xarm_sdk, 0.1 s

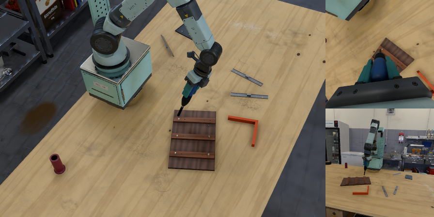R 361 3 190, -32 -20 -93, 29 91 -30, 36. Camera 917 -1001 1465, -37 53 -77, 86 51 -6
arm.set_servo_cartesian([360.6, 3.0, 189.6, -162.3, -13.4, 158.0])
arm.set_gripper_position(324)

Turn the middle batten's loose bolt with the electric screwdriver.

arm.set_servo_cartesian([358.6, 1.7, 197.7, -162.9, -13.0, 158.1])
arm.set_gripper_position(0)
